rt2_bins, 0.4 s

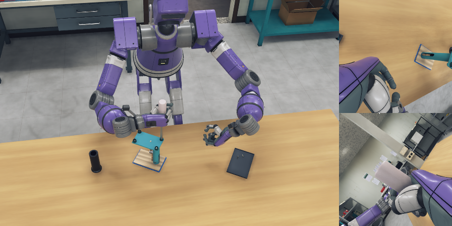R 455 -40 303, -75 66 3, 66 75 2, 0, tips 35 63 103, 20 36 69, 5 36 69, -9 32 63. L 480 118 130, -74 -64 -21, -43 22 88, 2, tips 18 -34 107, 18 -60 108, 6 -44 74, -10 -40 66. Base. Camera 1502 -246 1362, -68 13 -72, 17 99 3

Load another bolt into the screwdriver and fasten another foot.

0 128 127 141 128 128 128 255 128 128 128 128 128 128 128 128 128 128 128 128 135 157 115 196 137 156 249 128 128 128 128 128 128 128 128 128 128 128 128 128 128 128
